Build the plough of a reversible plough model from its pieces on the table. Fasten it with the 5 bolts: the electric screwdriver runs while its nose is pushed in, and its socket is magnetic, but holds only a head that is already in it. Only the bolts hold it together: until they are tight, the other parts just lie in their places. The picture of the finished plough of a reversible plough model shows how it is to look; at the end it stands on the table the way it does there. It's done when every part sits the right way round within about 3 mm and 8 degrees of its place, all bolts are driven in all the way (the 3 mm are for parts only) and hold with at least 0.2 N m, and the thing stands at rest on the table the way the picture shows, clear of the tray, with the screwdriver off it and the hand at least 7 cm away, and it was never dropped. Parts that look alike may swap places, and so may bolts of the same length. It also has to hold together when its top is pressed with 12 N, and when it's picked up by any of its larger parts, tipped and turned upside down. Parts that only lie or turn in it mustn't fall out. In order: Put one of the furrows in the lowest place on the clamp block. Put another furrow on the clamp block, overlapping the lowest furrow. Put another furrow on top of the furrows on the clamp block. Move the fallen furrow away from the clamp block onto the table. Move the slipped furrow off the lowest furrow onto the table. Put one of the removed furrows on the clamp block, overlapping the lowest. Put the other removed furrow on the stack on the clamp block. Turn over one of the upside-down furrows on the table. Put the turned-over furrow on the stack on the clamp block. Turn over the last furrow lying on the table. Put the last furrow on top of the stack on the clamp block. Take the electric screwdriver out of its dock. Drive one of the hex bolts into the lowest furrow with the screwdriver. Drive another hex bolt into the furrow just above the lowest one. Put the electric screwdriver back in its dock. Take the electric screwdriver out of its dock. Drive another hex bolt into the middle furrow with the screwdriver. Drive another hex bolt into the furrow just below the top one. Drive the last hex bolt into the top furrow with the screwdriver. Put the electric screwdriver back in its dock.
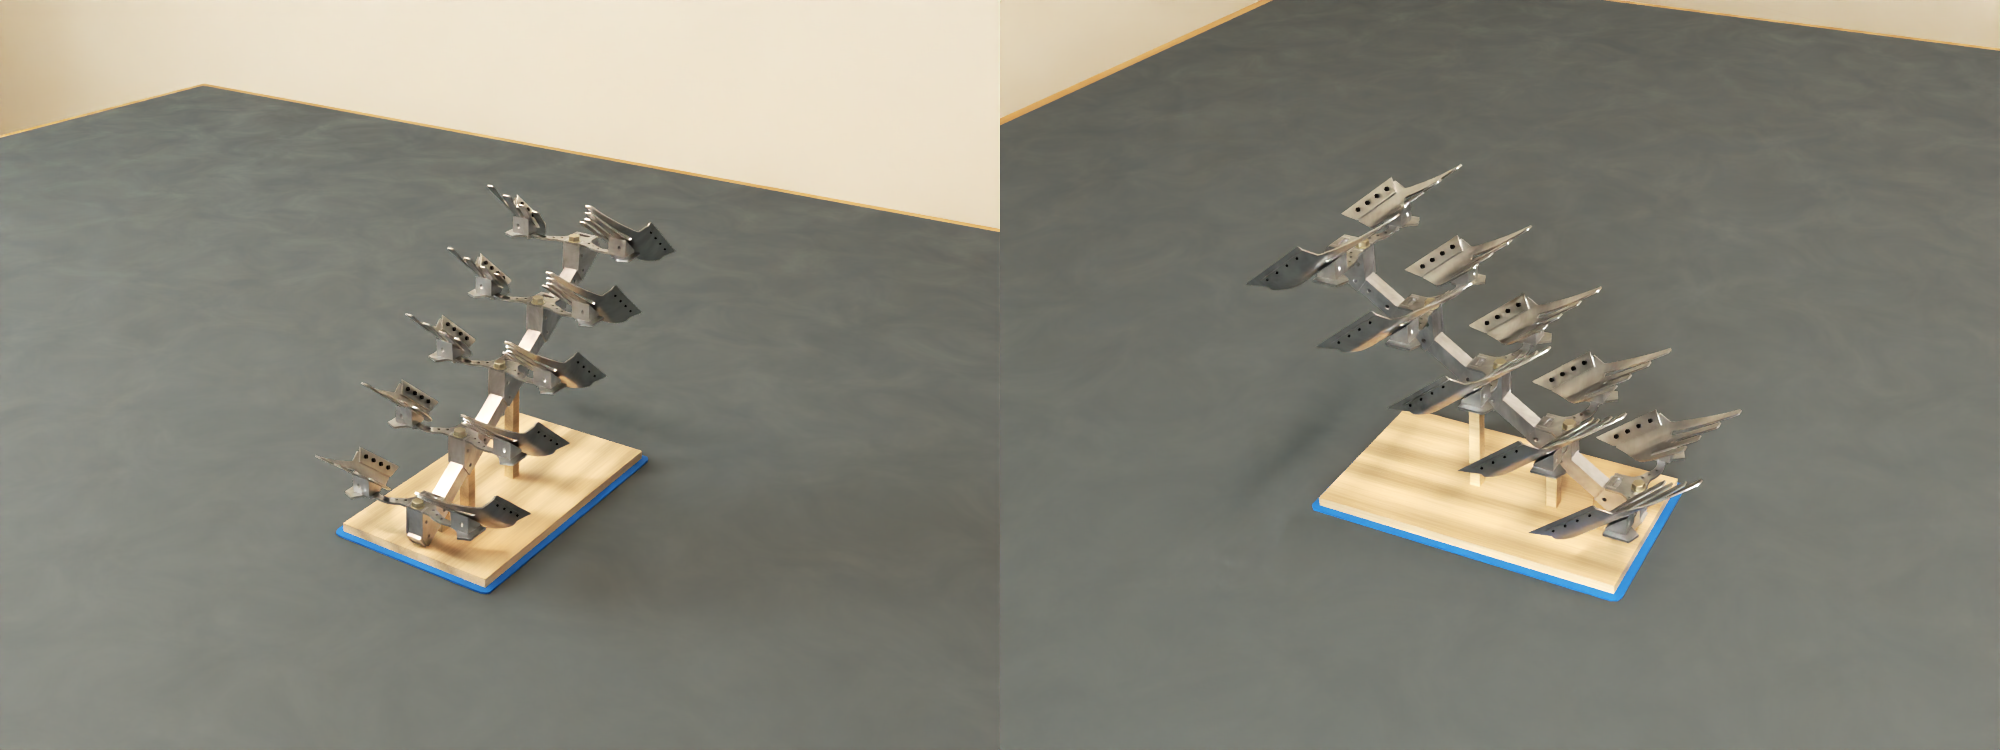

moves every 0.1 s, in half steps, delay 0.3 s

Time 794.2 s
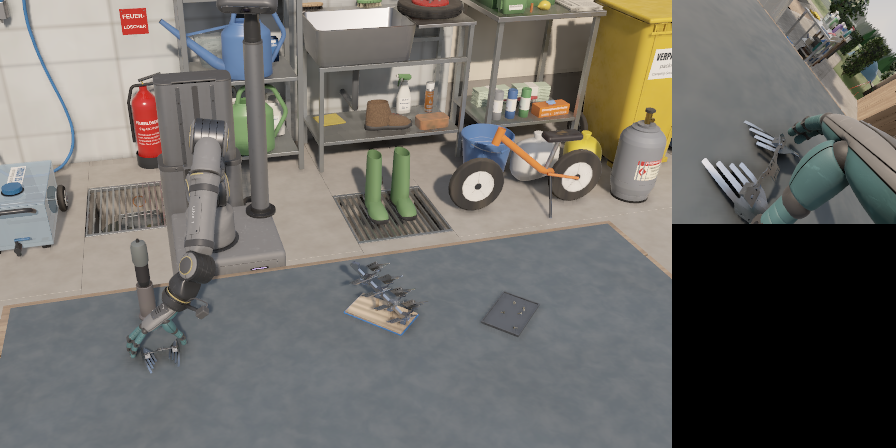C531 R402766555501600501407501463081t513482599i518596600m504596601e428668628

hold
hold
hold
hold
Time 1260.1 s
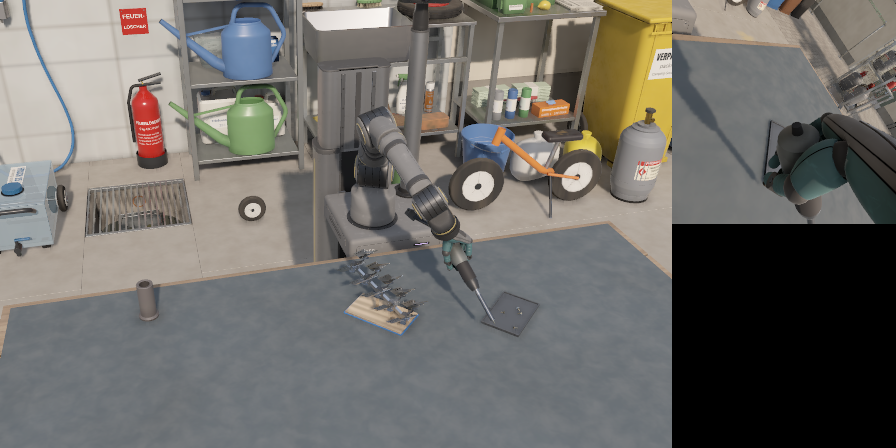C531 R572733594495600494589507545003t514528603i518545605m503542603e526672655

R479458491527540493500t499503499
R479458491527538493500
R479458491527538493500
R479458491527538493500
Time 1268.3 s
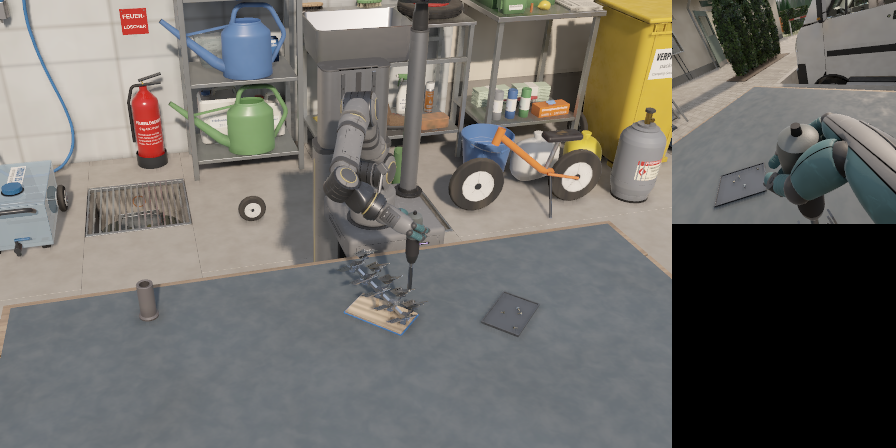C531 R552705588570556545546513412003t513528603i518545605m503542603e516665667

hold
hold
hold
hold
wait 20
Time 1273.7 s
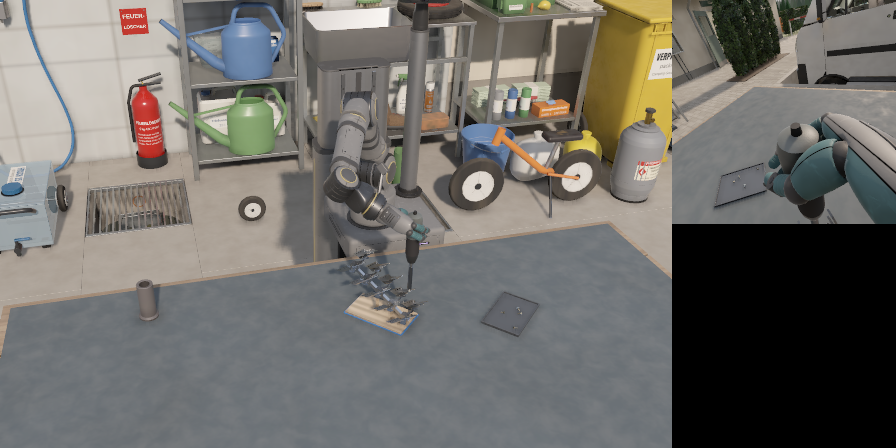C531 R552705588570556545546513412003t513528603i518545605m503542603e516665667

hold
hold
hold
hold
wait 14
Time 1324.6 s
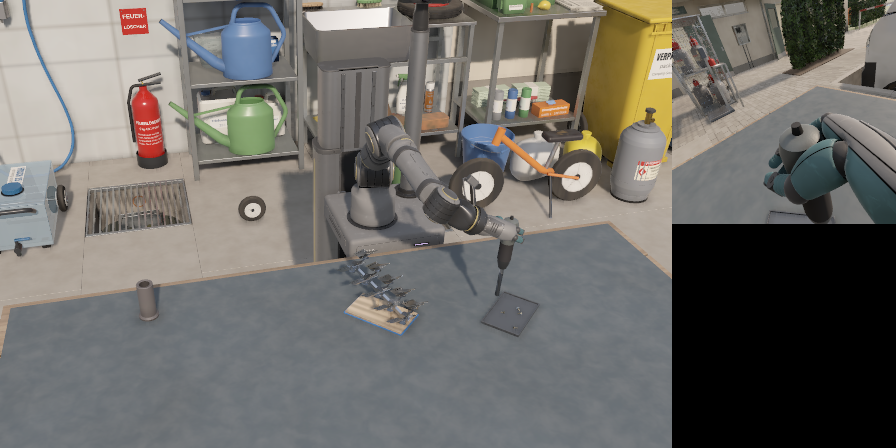C531 R606709592551554567576509435002t513528603i518545605m504540603e533677650

R513556503500498500500
R504544501
R500528500
R500514500498500501500
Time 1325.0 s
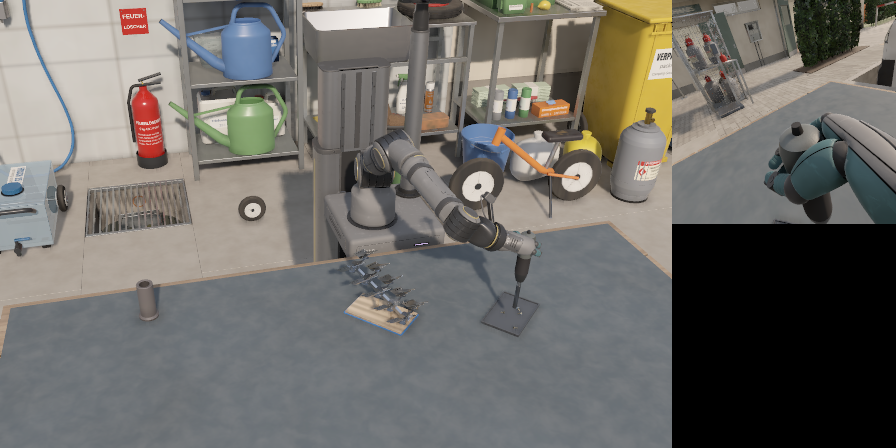C531 R616718593547553570580508440001t513529603i518543604m504542603e537683645

R498504501
hold
hold
hold
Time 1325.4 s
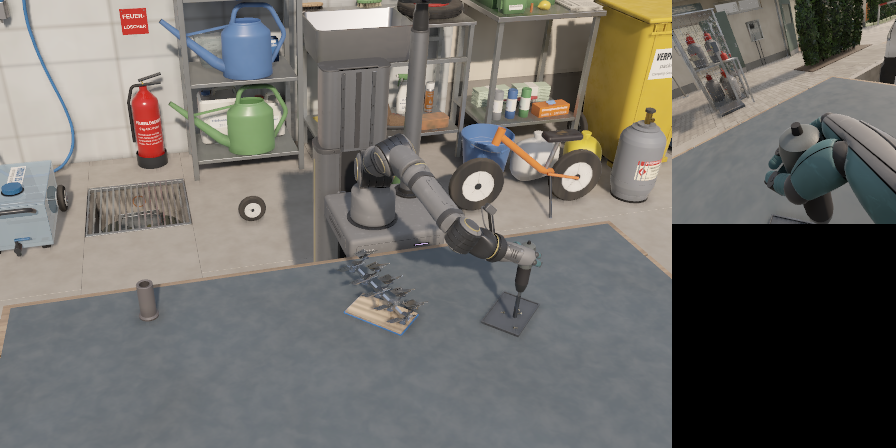C531 R616724593547553571580508441001t513530603i518543604m504542604e538685644

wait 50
R499498496
R497500490
R497502482
R497504474
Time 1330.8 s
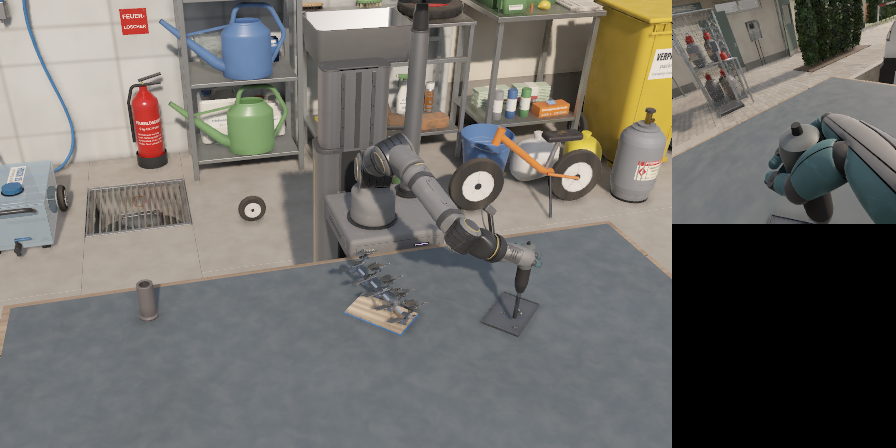C531 R616725593547553570580508441001t513530603i518543604m504542604e538685644

R498504469
R497506468
R498506471t500502500
R498506478
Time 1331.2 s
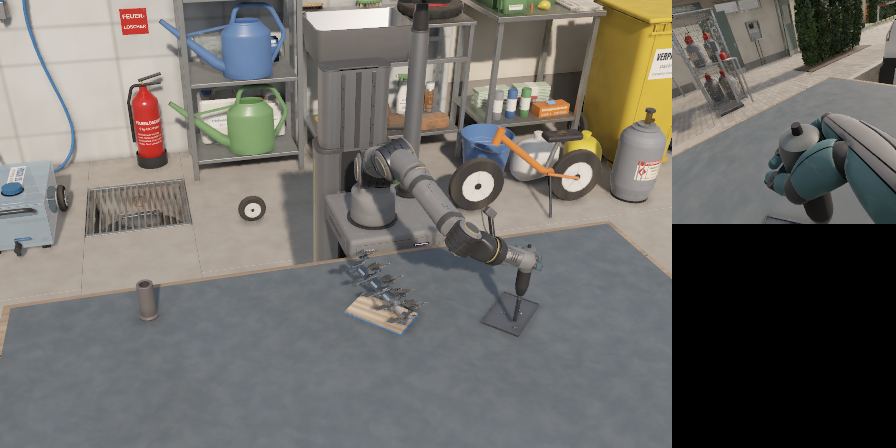C531 R616725590547553571580508441001t513530603i518543604m504542604e538687642

R498504484
hold
hold
Rt501503499i499498500
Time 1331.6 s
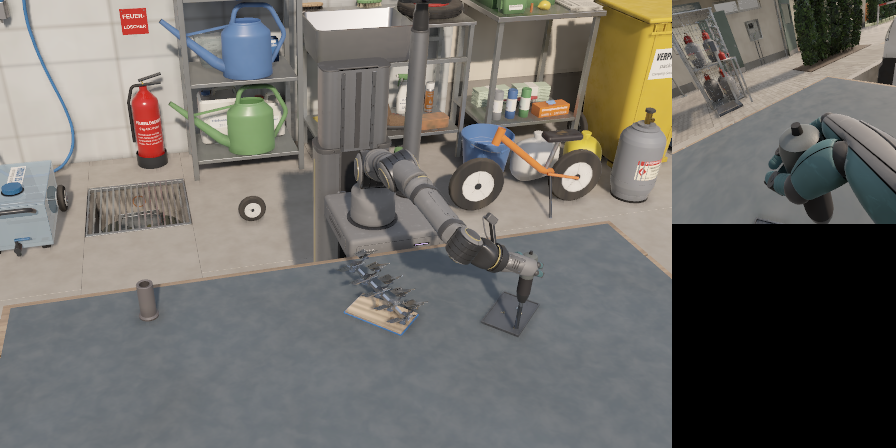C531 R616727586547553571580508441001t513529603i518543604m504542604e541693639

hold
hold
Ri500497499
hold
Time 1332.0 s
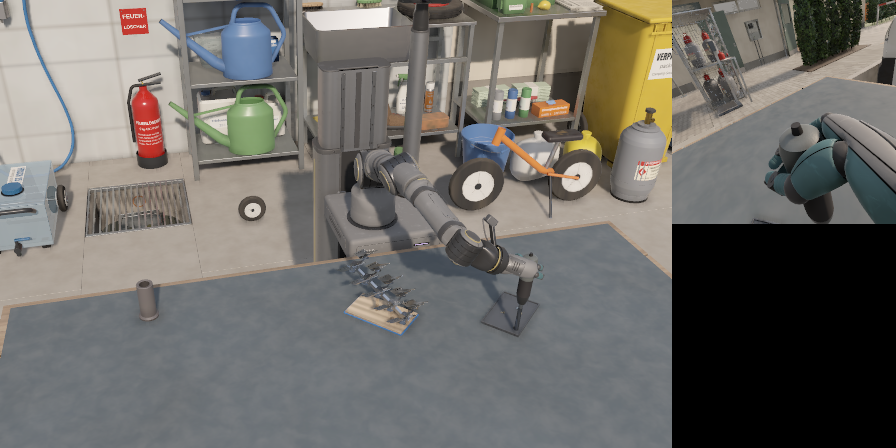C531 R616727585547553570580508441001t513530603i517544604m504542604e541695639

R500498500
R500502500
R500506500
R498508501t500502500
R498508501
R500508500
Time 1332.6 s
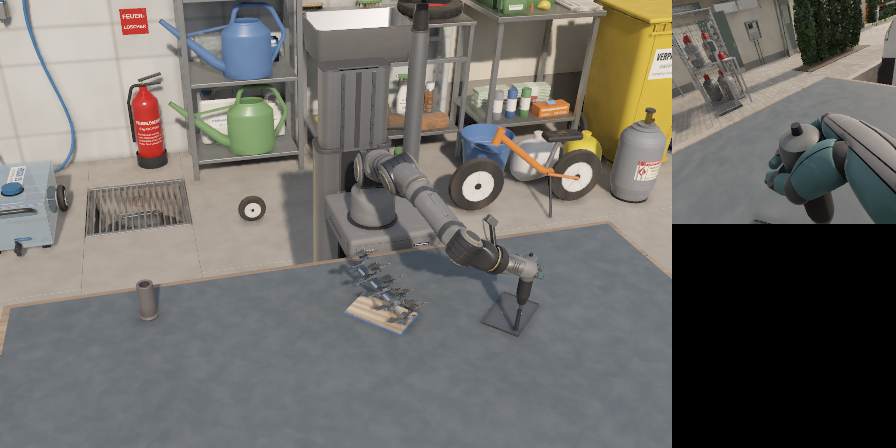C531 R616727585547553570580508441001t513530603i517544604m504542604e541695639

R500508500
R499508498
R498498501
R498496501
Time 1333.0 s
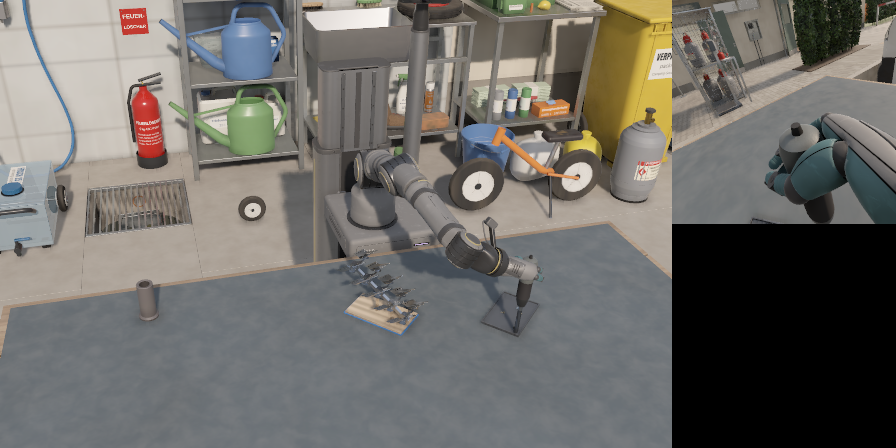C531 R616729585547553570580508441002t513529603i517544604m504542604e541695639

hold
hold
hold
hold
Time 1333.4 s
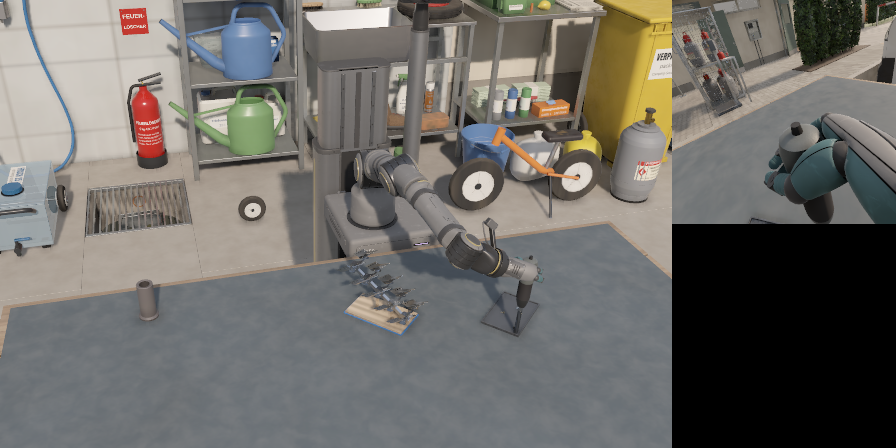C531 R616729585547554570580508441002t513529603i517544604m504542604e541696638

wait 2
R498496501
R499494502
R497494505
R496494507
R494496510
R494496510
R493498510
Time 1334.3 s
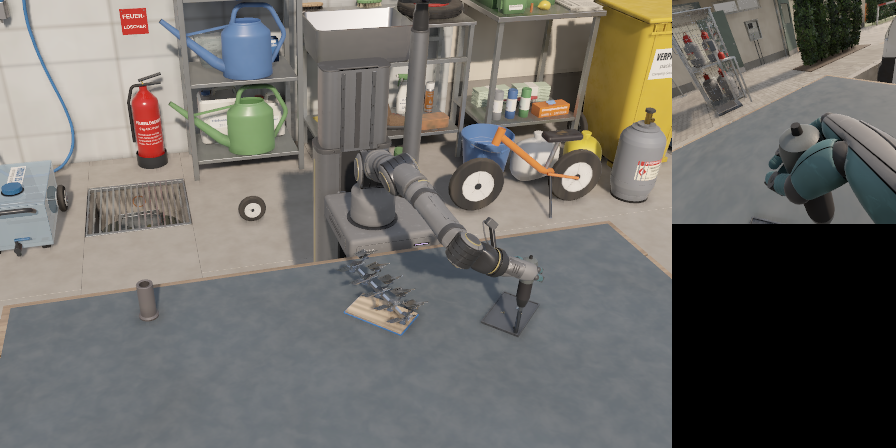C531 R616729585547553570580508441002t513529603i517544604m504542604e541695639

R493498510
R494496510
R496496509
hold
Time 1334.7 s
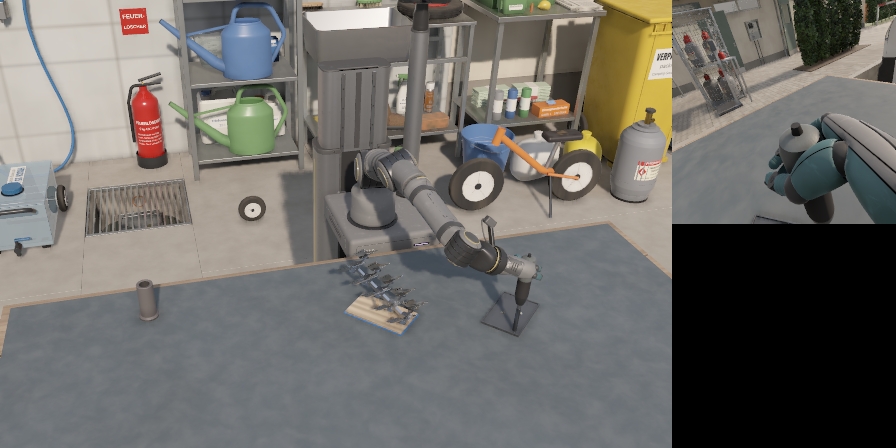C531 R616729587547553570580508441002t513529603i517544604m504542604e540693640

R498496501
R499494498
R501488498
R504482505500500500500
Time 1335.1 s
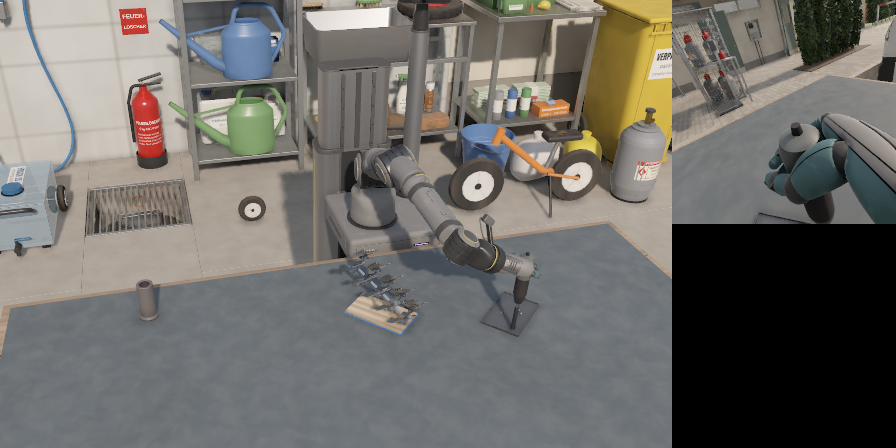C531 R615729588547553570580508441002t513529603i517544604m504542604e539690640

R505478519502500499500
R507480527504500499500
R507482531
R504488524502500499500
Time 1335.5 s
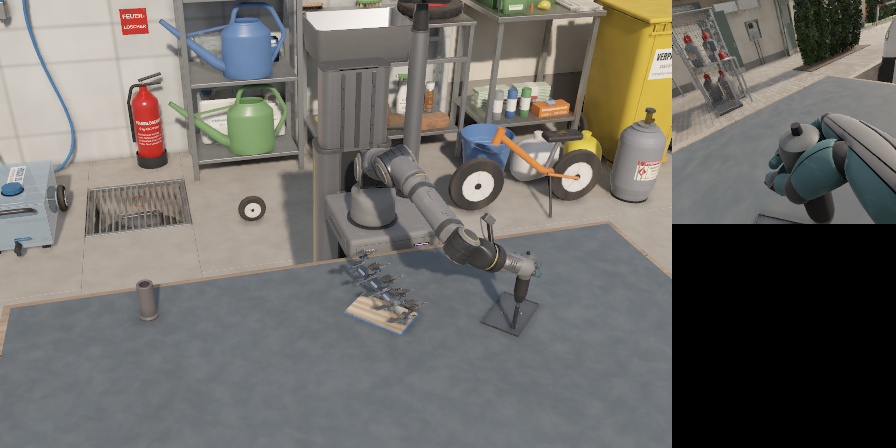C531 R615728588547553570580508441002t513529603i517544604m504542604e539691641

hold
hold
hold
hold
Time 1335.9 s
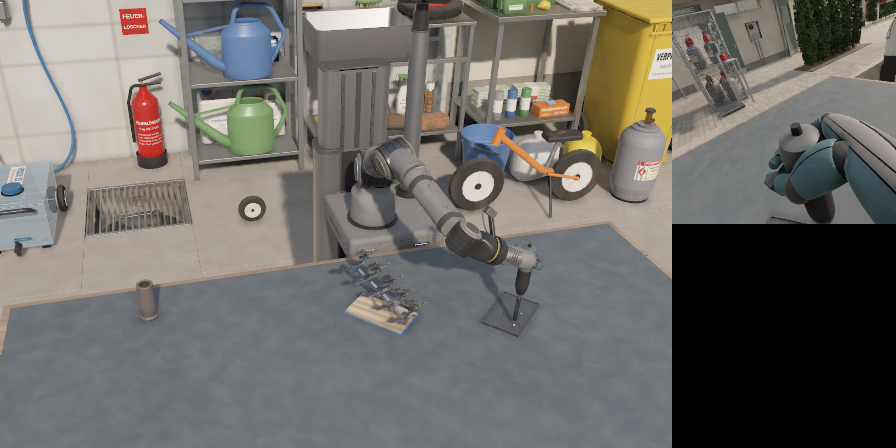C531 R617725592547552571580509441002t513529603i517544604m504542604e538686643

R498496501500500500500t501502500
hold
hold
Rt501503499
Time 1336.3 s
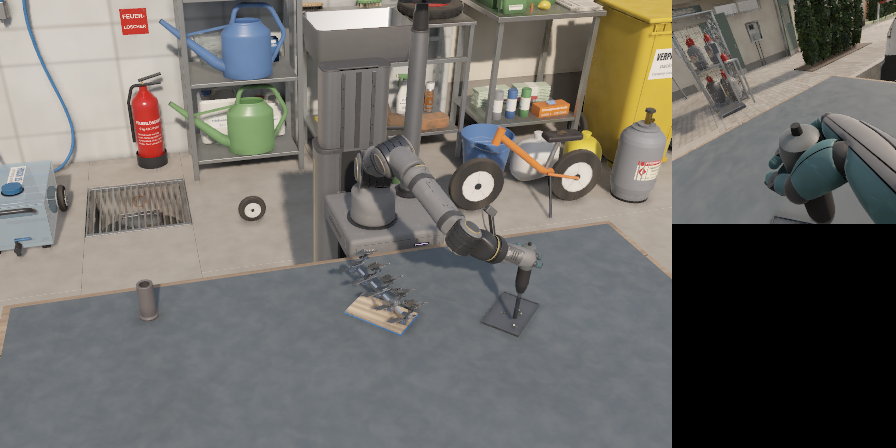C531 R617725593547551572580509441002t513529603i517544604m504542604e538685643

hold
hold
Ri500497499
hold
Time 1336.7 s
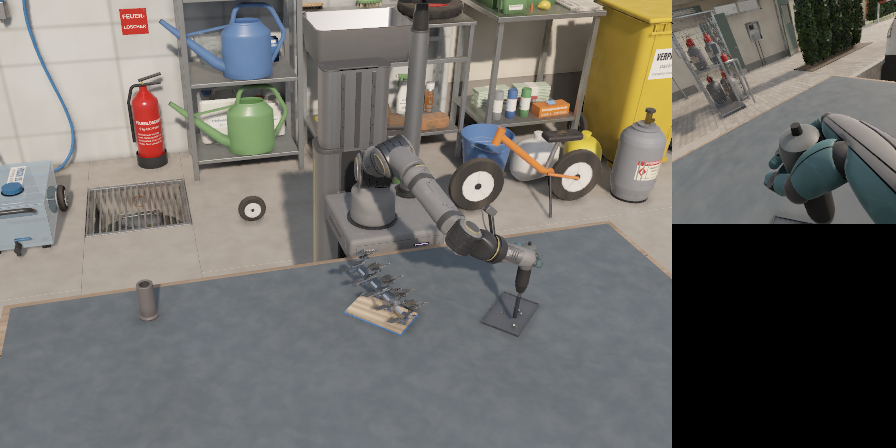C531 R617725593547551572580509441002t513529603i517544604m504542604e538685643

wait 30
Rt501501500
hold
hold
hold
hold
hold
Rt500502500
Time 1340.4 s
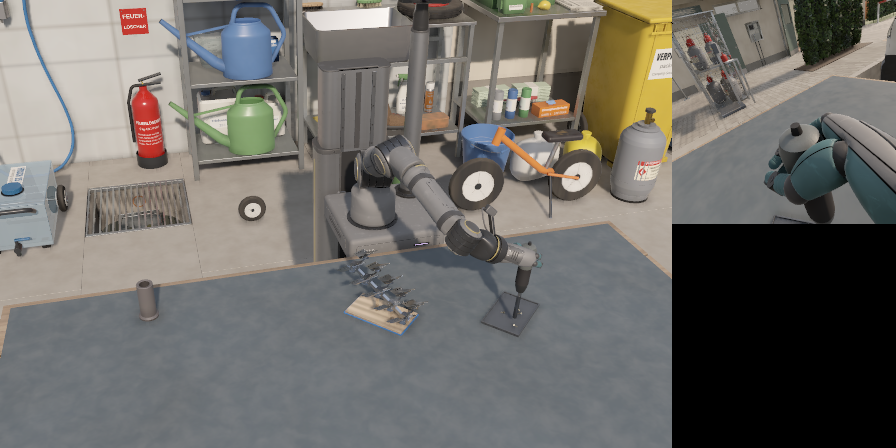C531 R617725593547551572580509441002t513529603i518544604m504542604e538685643

hold
hold
hold
hold
hold
hold
hold
hold
hold
Rt501503499
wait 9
Ri500496499
R500494500t501504499i499495498m500499500
R501488502496500501500t501506499i499494498m500498500
R499484504493496506500
R496484509486494510500
R495490512480490518500
R492498517473486524500
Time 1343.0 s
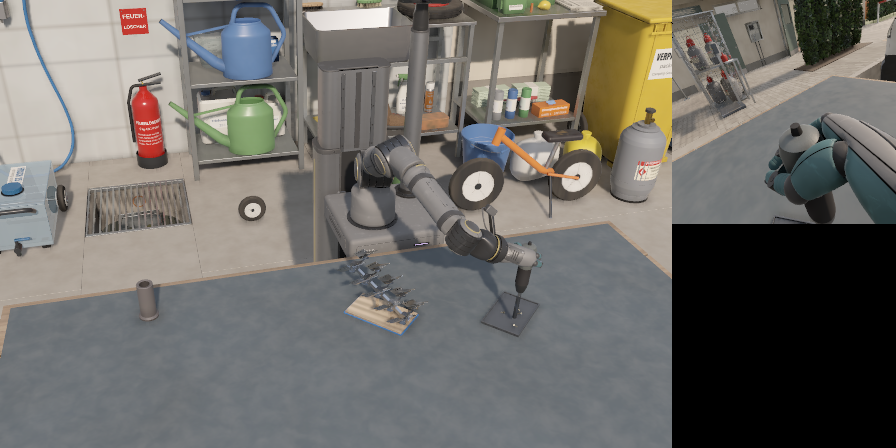C531 R617724593547551572580509441000t513530602i517543604m504542604e538685643

R491506519470482527500
R489516522467478530500
R483522519465476530500t500505499
R479526520465474530500
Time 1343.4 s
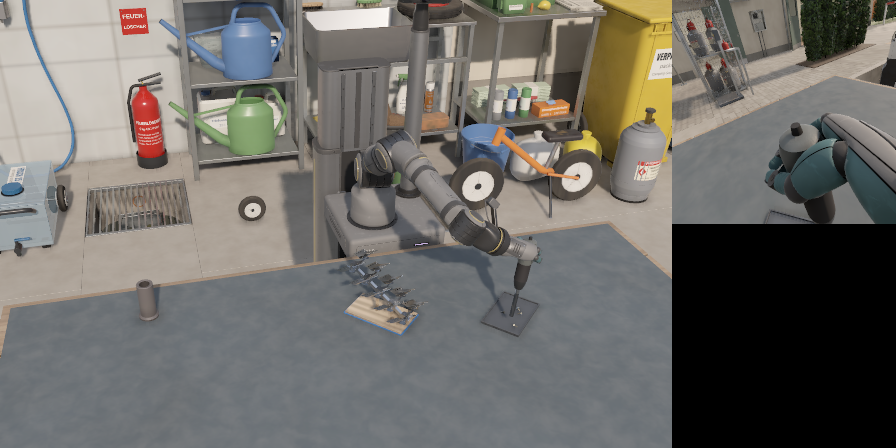C531 R616723594540561569582510444000t513531603i517543604m504541604e539683646

R474530518465474530500
R471532516465474530500
R468536513464472529500
R465536510464470529500m500499499
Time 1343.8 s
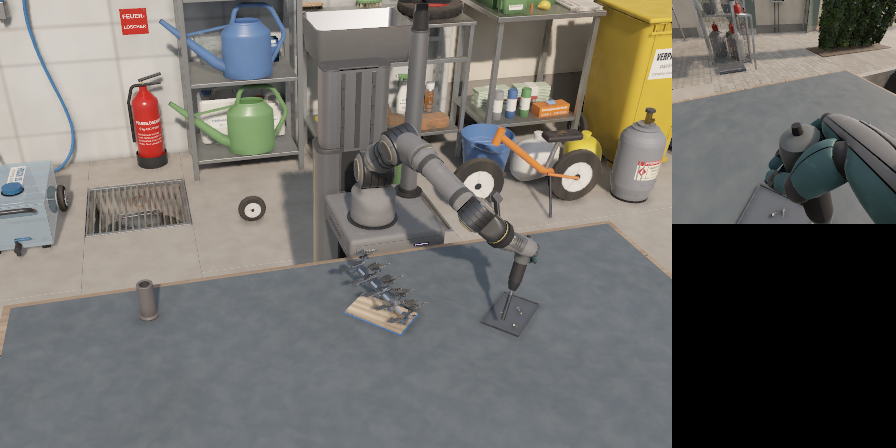C531 R613728597521577560587514452000t513530603i517543604m504541604e542679649

R462538506466468528500t500505499
R462538504468468528500
R459538503470468527500
R461538501470468527500
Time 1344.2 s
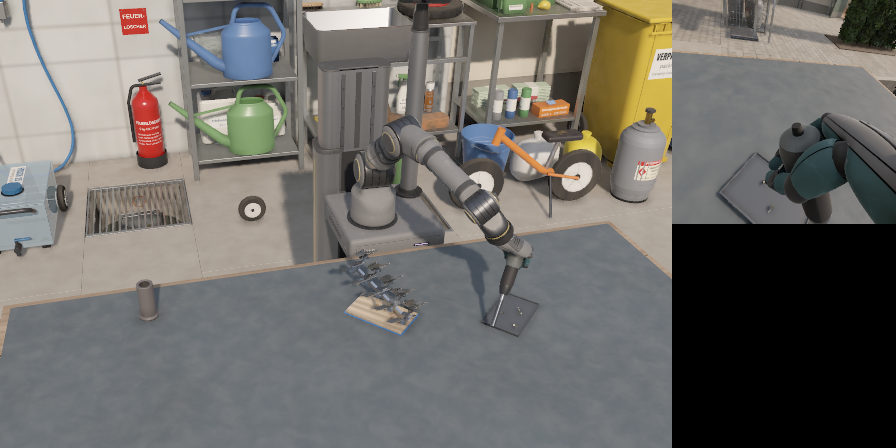C531 R608734599500589546590520462000t513530603i517543604m504540603e543676653

R461536501470468527500
R463534500472466525500
R460534499472466525500i500495498
R460536497473466524500m500499499
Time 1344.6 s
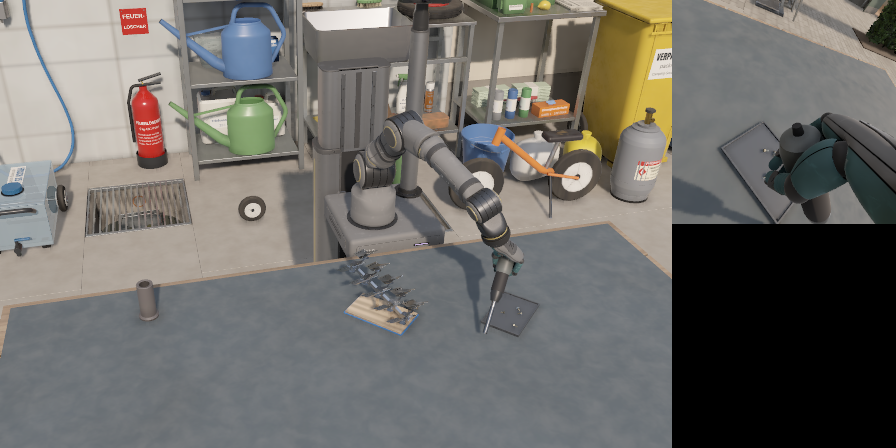C531 R601741599480594528593528474000t513530603i517543604m504540603e544673655

R462536496473466524500
R461534494476464525500i500496499m500498499
R460532492476464525500
R460530492476462525500
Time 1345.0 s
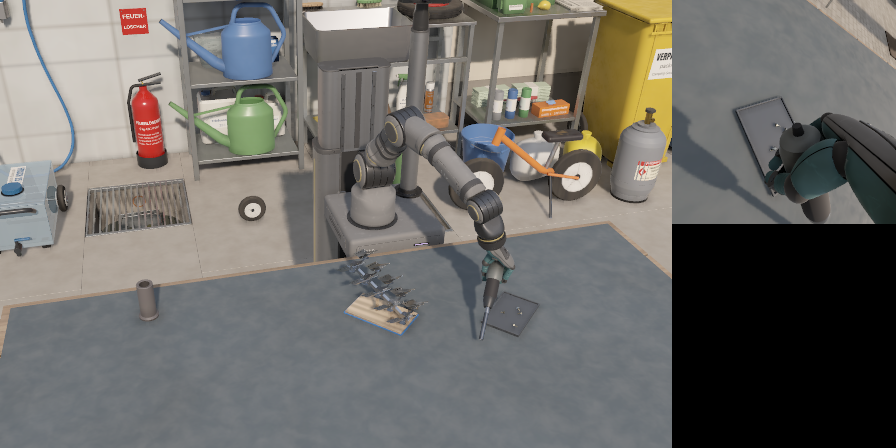C531 R594747598464593509592537486000t513530603i517543604m504540603e544671658

R462528492475462523500
R463526494477462523500
R465524493479462522500
R465520493480462524500
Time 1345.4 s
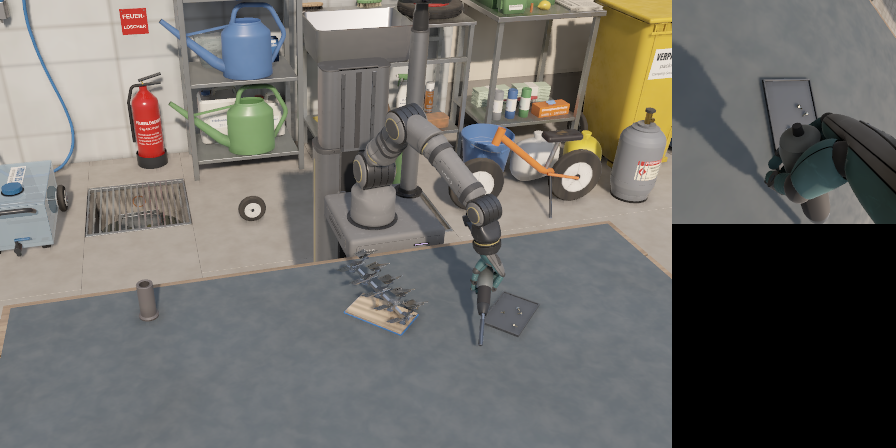C531 R588753596452587489587549499000t513530603i518544604m504540603e545670659

R469518492480460524500t500505499
R469516492482460524500
R471512492482460524500
R473508491484460523500
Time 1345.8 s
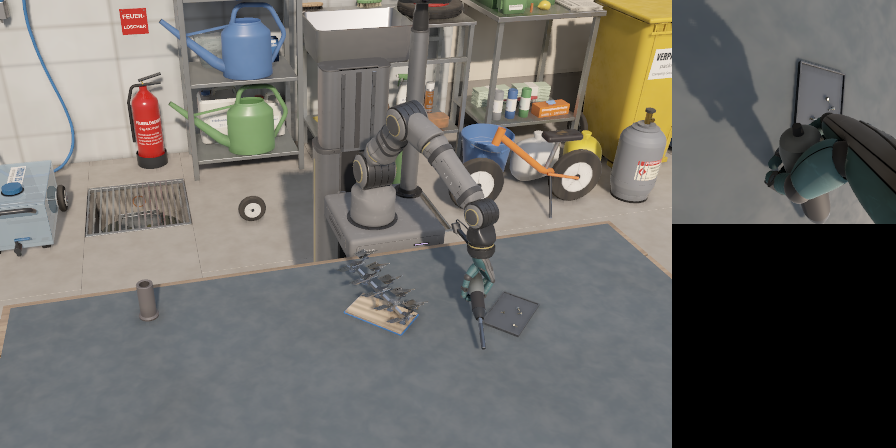C531 R582757594446578468580560510000t513530603i518544604m504540603e546669661

R473504491484460523500
R475502492484460523500
R475498492486458523500
R478494494486456523500
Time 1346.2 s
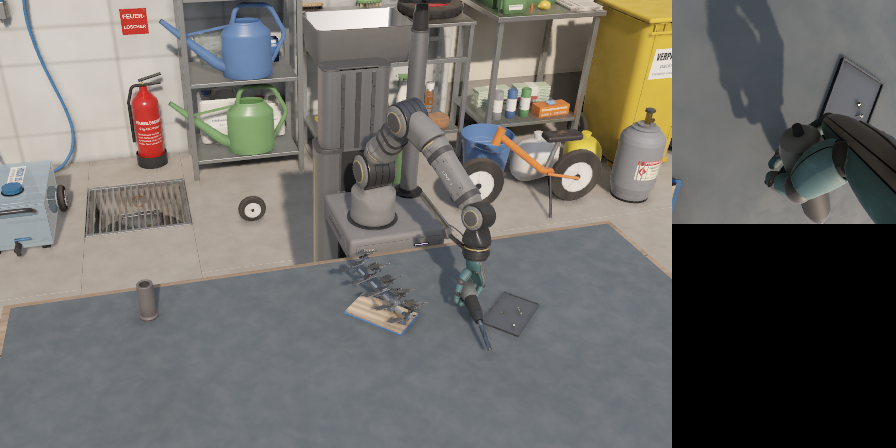C531 R577759592445566449568571520000t513530603i518544604m504540603e546668663

R478492494486456525500
R480490495486456525500
R484488496489456526500t501505499
R487484497489456526500
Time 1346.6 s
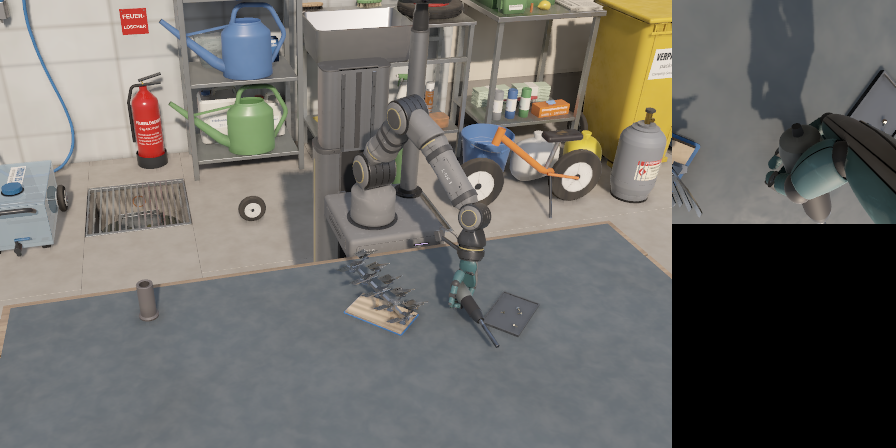C531 R573759590451555432552581528000t513530603i518544604m504540603e546667665

R487482499490456525500
R489480499490454524500
R490476501490454524500m500497499
R492474502492456523500
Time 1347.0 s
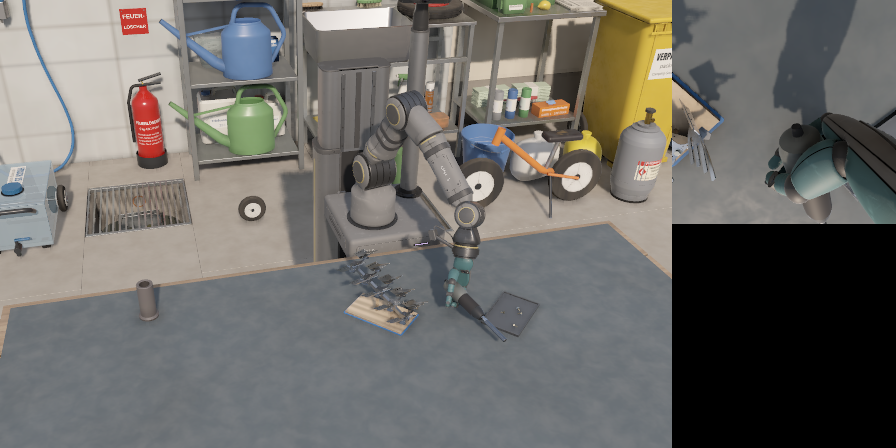C531 R571757588462544418533589532000t513530603i518544604m504540603e545665668

R495474504493460521500
R497476503495464518500
R497482503495472514500m501497498
R498486501496480509500
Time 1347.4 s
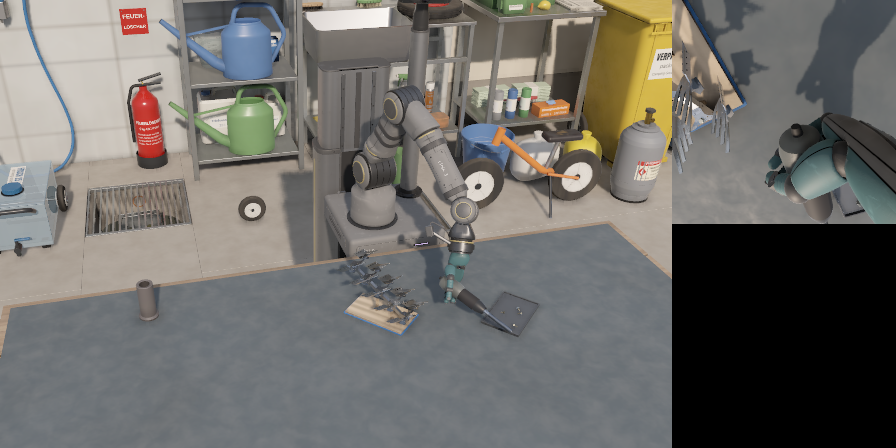C531 R570753588479535409512594533000t513530603i518544604m503540603e544663672

hold
hold
Rt502505499
hold
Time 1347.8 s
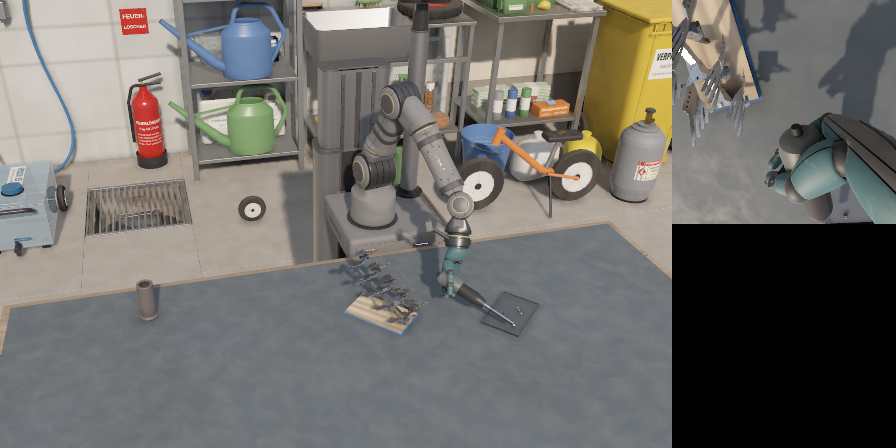C531 R570750588492531405497595531000t512530603i518544604m504539602e542661675

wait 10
Rt502505499
hold
hold
hold
hold
hold
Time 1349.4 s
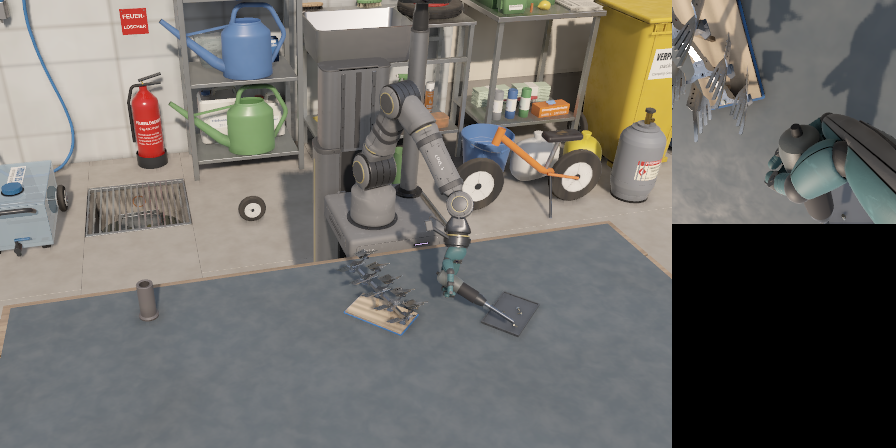C531 R570750588494531405496595531000t513530603i518544604m504539602e542661675

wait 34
R499500502
R499502504502498499500t502505499
R501508510
R503514518502496499500
R503520524501496498500
R501524527501496498500
R499524525501496498500
R499524519
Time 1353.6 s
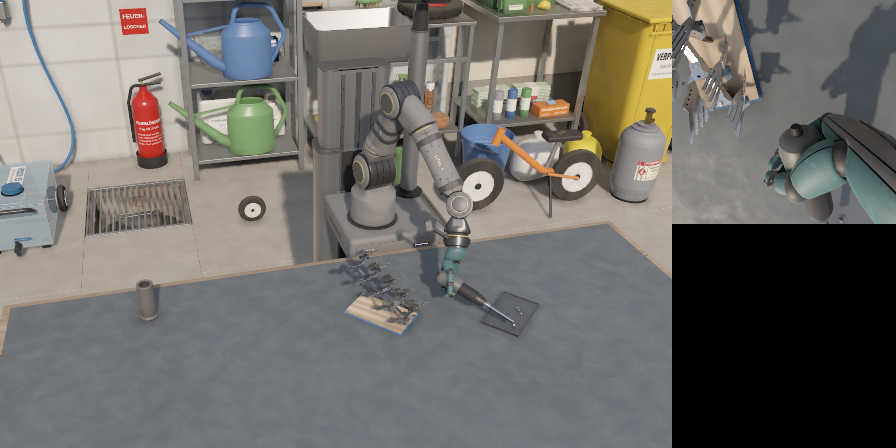C531 R571751590494531405495595531000t514530603i518544604m504539602e542661675

R499522513
R500518506
R501512502
hold
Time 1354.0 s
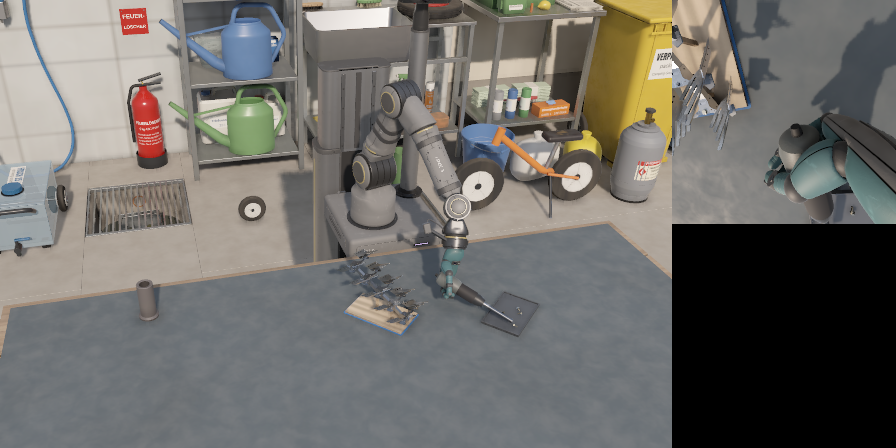C531 R571755593497531405495595532000t514530603i518544604m504539602e542661676

hold
hold
hold
hold
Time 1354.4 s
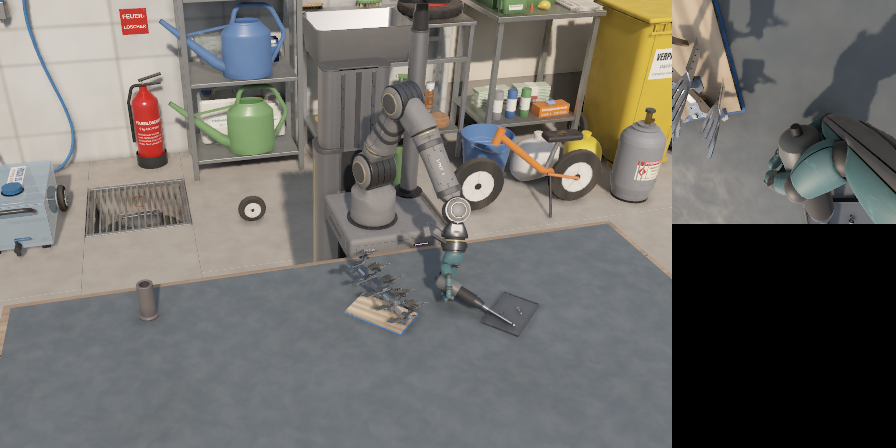C531 R571757594497532405495595532000t514530603i518544604m504539602e543661675

hold
Rt501505499
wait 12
R499498498
hold
R501498498t500505499
R501498498
hold
hold
hold
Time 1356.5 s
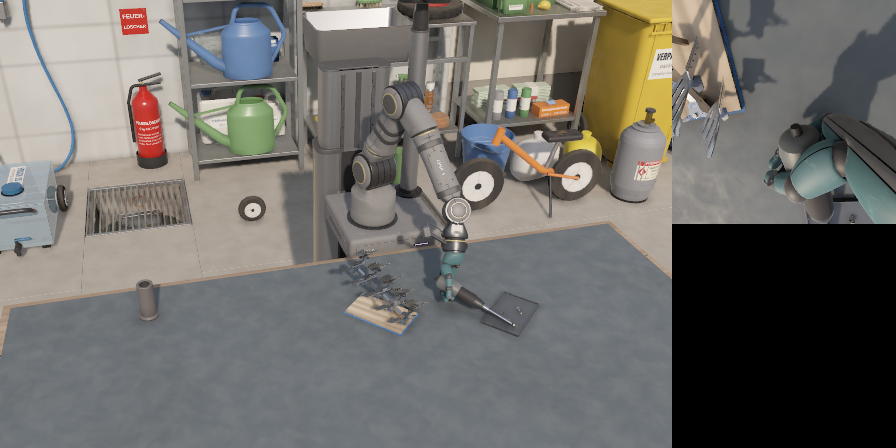C531 R571757594497532405495595532000t513530603i518544604m504539602e544661675

hold
Rt501505499
hold
hold
hold
hold
hold
hold
Rt502505499
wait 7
Rt501505499
R499498498
hold
hold
hold
hold
hold
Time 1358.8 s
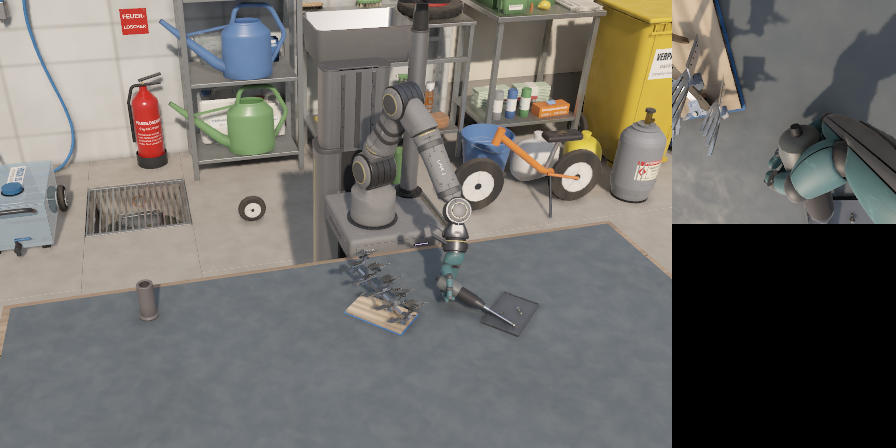C531 R572757594497532405495595532000t513530603i518544604m504539602e544661675

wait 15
R499500498
R501500498
R503500497
R505498496
R508498498
R509498495
R511498495
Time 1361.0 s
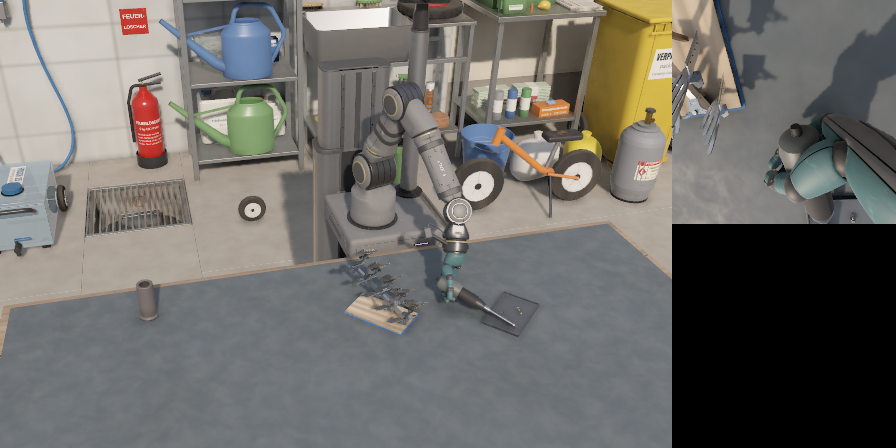C531 R572757593497532405495595532000t513530603i518544604m504539602e544662674

R509498495
R507498496
R505500496
R503500497
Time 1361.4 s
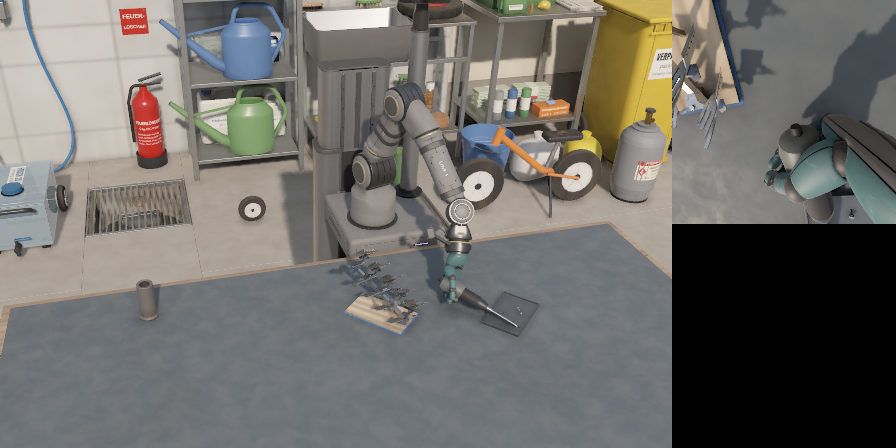C531 R574757592497532405495595532000t513530603i518544604m504539602e544662674

R503500497
R503498497
R503498497
R503498497
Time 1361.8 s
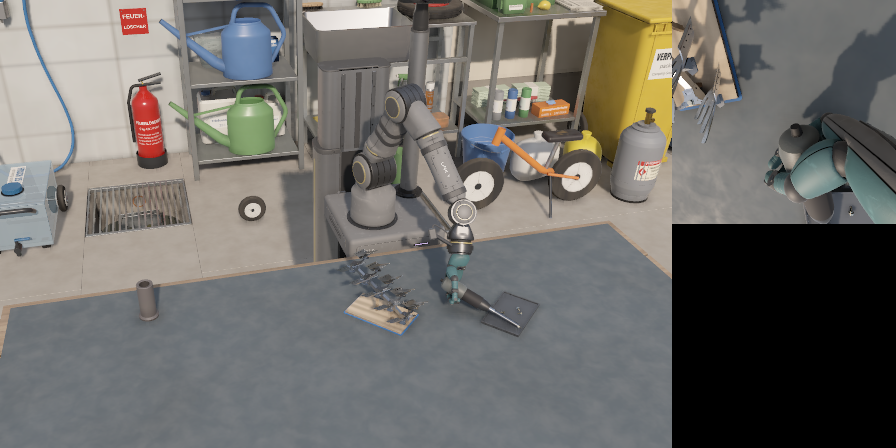C531 R575757592497532405495595532000t513530603i518544604m504539602e545663673

R503498497
R505498496
R498498501
Rt500505499
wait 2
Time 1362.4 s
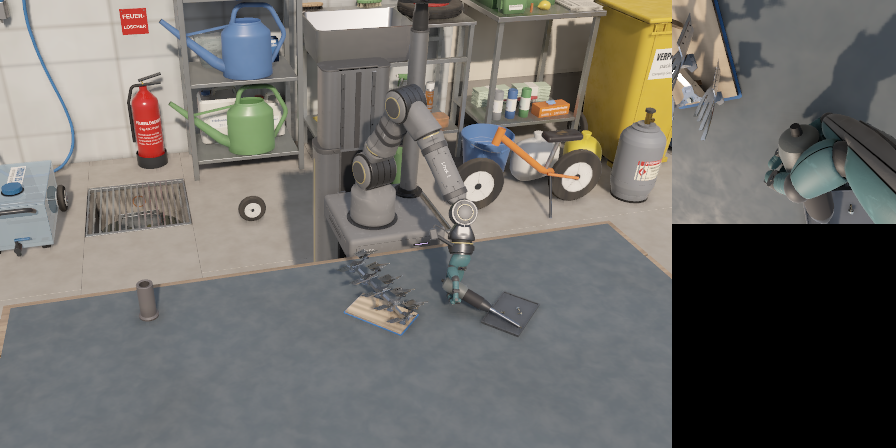C531 R575757592497532405495595532000t514530603i518544604m504539602e545663672

hold
hold
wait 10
Rt501505499
hold
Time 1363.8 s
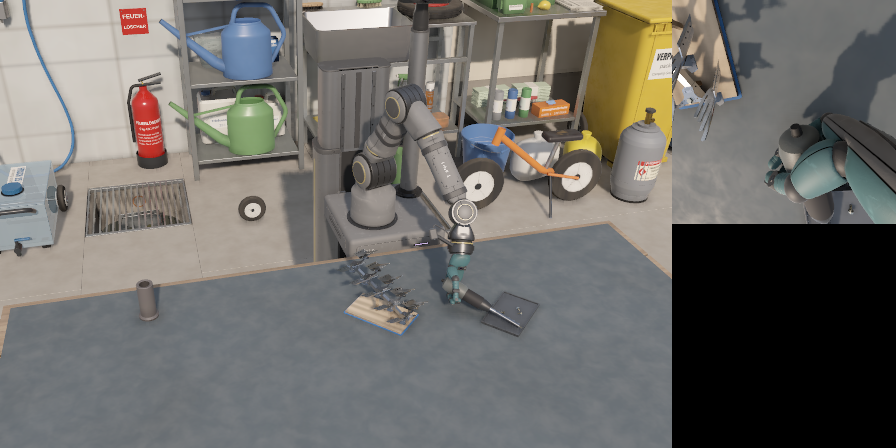C531 R575757592497532405496595532000t513530603i518544604m504539602e545663673

hold
R498498501
R494496502
R493494504
R490492503
R492486500
R493482496t502505499
R492478488
R493478481499498498500
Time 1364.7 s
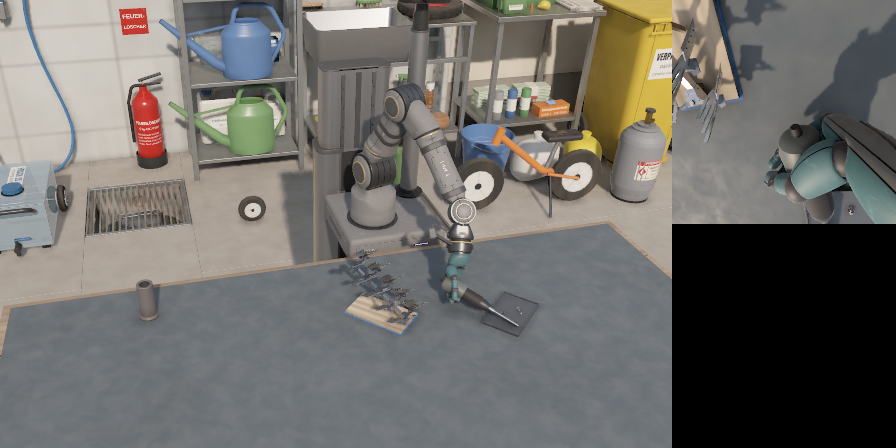C531 R574757592497532405495595532000t513530603i518544604m504539602e545662673

R492480479
R496484485
hold
R499494496500500500500
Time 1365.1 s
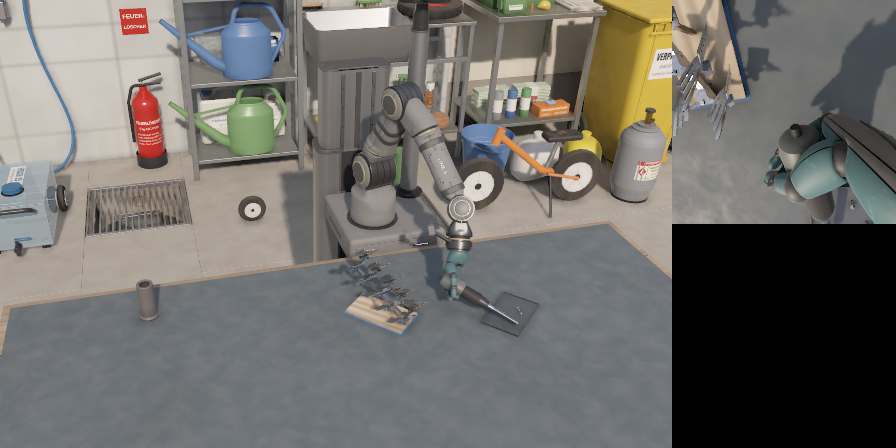C531 R573754591497532405495595532000t513530603i518544604m504539602e543662674

hold
hold
hold
hold
